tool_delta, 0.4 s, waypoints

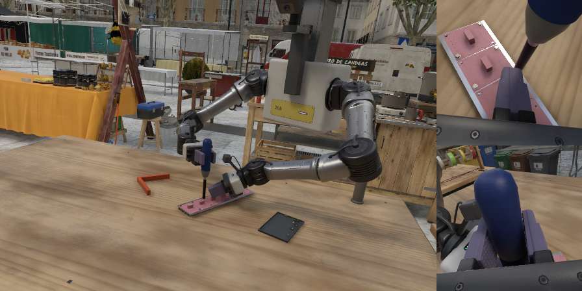R -8 335 987, 49 -2 -87, -87 1 -49, 32. L 21 456 984, -87 48 -7, -8 0 100, 0. Base. Camera 501, 2 28 96, 100 -9 0

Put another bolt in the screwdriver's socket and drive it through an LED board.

R496499500500499499468 L496501501500499500500 B500500500
